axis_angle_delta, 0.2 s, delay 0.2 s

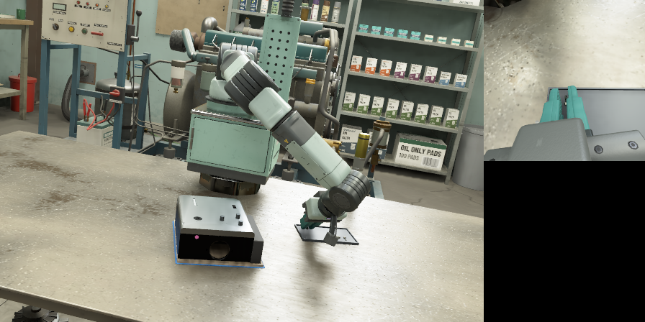R 252 266 21, -65 -36 -67, -49 87 0, 12. Camera 1536 284 501, -95 -16 -26, -20 97 14

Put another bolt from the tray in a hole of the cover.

gripper: 0.0
